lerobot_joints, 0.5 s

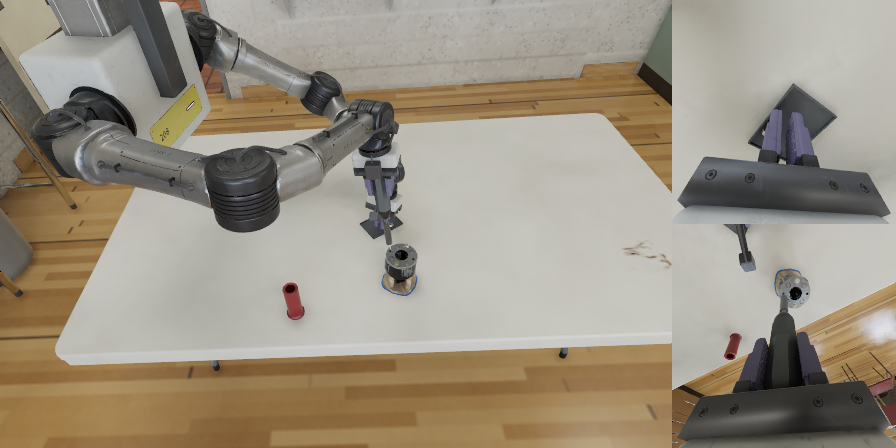R joints 92 17 -99 87 85 -80 -17, 570 -27 329, 14 -2 -99, 99 -3 14, 32. L joints 54 24 -81 68 69 -68 -66, 552 141 44, -5 -13 -99, -95 33 0, 10. Torso joints 441. Base. Camera 669 -725 940, -20 67 -72, 97 23 -6
{"right_j1.pos": 92.2, "right_j2.pos": 17.1, "right_j3.pos": -99.4, "right_j4.pos": 87.4, "right_j5.pos": 84.5, "right_j6.pos": -79.9, "right_j7.pos": -17.2, "right_grip.pos": 34, "left_j1.pos": 53.7, "left_j2.pos": 24.3, "left_j3.pos": -81.4, "left_j4.pos": 67.7, "left_j5.pos": 68.9, "left_j6.pos": -68.3, "left_j7.pos": -66.0, "left_grip.pos": 10, "t1.pos": 441.1, "forward.pos": 0.0, "left.pos": 0.0, "turn_left.pos": 0.0}

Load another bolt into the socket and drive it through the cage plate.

{"right_j1.pos": 91.4, "right_j2.pos": 16.7, "right_j3.pos": -99.7, "right_j4.pos": 86.8, "right_j5.pos": 83.9, "right_j6.pos": -79.4, "right_j7.pos": -17.3, "right_grip.pos": 11, "left_j1.pos": 53.7, "left_j2.pos": 24.3, "left_j3.pos": -81.4, "left_j4.pos": 67.6, "left_j5.pos": 68.9, "left_j6.pos": -68.3, "left_j7.pos": -66.1, "left_grip.pos": 10, "t1.pos": 441.2, "forward.pos": 0.1, "left.pos": -0.1, "turn_left.pos": 0.0}
